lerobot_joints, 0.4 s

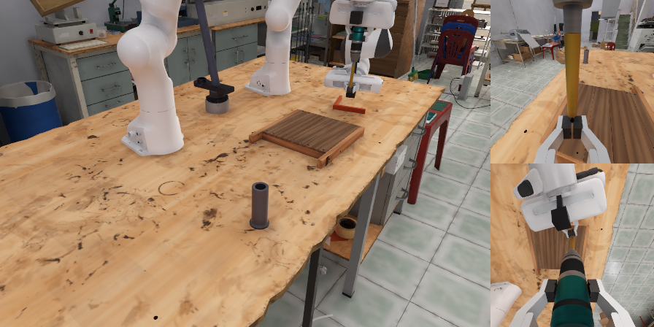R joints 26 22 26 91 -10 69 -36, 505 128 331, 0 0 -100, 100 0 0, 35. L joints -28 24 33 143 103 68 12, 503 135 152, 26 -96 -10, -97 -26 0, 2. Camera 935 -1072 560, -51 70 -50, 80 59 0
{"right_j1.pos": 25.9, "right_j2.pos": 21.9, "right_j3.pos": 26.0, "right_j4.pos": 91.3, "right_j5.pos": -10.2, "right_j6.pos": 69.4, "right_j7.pos": -36.3, "right_grip.pos": 44, "left_j1.pos": -27.7, "left_j2.pos": 24.1, "left_j3.pos": 33.2, "left_j4.pos": 143.3, "left_j5.pos": 103.4, "left_j6.pos": 67.6, "left_j7.pos": 12.3, "left_grip.pos": 3}

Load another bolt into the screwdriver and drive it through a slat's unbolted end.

{"right_j1.pos": 25.8, "right_j2.pos": 21.9, "right_j3.pos": 25.9, "right_j4.pos": 91.7, "right_j5.pos": -10.2, "right_j6.pos": 68.8, "right_j7.pos": -36.3, "right_grip.pos": 0, "left_j1.pos": -27.6, "left_j2.pos": 25.2, "left_j3.pos": 32.8, "left_j4.pos": 143.0, "left_j5.pos": 103.2, "left_j6.pos": 67.7, "left_j7.pos": 11.6, "left_grip.pos": 4}
